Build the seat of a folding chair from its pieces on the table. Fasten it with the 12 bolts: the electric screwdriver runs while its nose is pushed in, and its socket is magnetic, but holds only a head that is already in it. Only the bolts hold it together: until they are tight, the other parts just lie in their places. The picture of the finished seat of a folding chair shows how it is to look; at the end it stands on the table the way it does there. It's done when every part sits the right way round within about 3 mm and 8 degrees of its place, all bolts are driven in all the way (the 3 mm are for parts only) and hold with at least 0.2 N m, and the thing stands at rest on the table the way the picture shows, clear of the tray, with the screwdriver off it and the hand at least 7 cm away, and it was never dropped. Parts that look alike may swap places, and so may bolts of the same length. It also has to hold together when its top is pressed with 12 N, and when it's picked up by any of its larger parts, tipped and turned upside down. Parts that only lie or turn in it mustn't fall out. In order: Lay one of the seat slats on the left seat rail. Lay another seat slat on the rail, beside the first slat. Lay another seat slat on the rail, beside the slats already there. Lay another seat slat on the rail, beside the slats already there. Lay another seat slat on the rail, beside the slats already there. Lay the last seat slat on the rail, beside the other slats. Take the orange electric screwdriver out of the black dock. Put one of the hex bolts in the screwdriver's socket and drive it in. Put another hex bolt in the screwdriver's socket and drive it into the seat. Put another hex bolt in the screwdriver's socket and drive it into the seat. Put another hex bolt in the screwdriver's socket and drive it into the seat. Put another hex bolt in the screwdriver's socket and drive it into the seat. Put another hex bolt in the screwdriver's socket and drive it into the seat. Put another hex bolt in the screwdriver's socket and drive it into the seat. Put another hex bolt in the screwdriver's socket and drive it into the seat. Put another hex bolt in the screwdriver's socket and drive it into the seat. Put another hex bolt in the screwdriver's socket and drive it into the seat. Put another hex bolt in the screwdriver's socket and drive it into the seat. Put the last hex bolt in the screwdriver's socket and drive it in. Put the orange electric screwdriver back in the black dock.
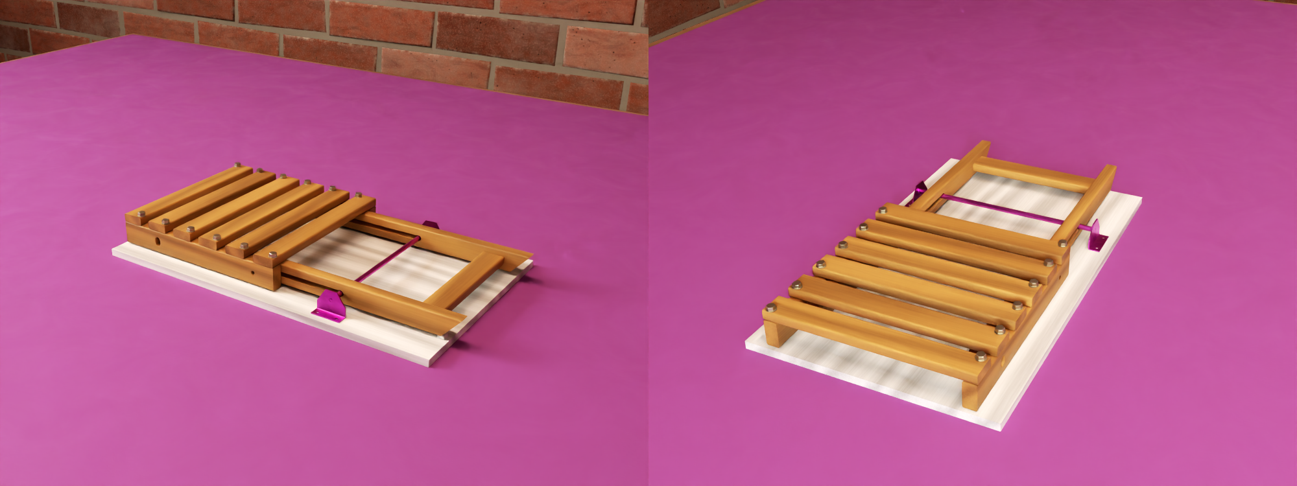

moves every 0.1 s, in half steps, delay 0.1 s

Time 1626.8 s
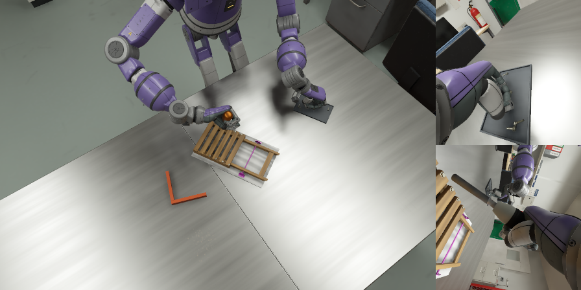C563 R512737383572536440568485572000t535565602i520537570m505535569r491532563e411698440 L594777432508600496400507498000t518459604i519446606m506455564r490457557e567733509

Rt499506496 Lt500499500i500502499
Rr499512490 Li500502500m500500501r500501501
Lm500501502r500501502
Rt498506496 Lm500501503r500501503
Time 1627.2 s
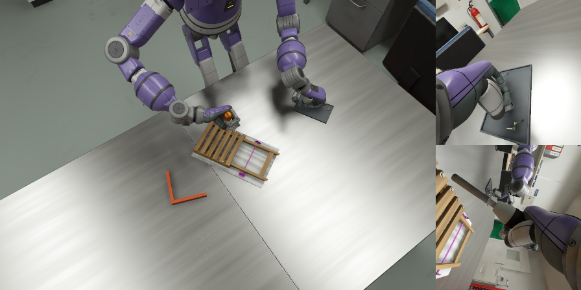C563 R512737383572536440568485572000t536565602i520537570m506535569r491532563e411698440 L594777432508600496400508498000t518459604i519446606m506455564r490457557e567733510

Rm500510487
Le395516494
Lm500500501
Lt500498500
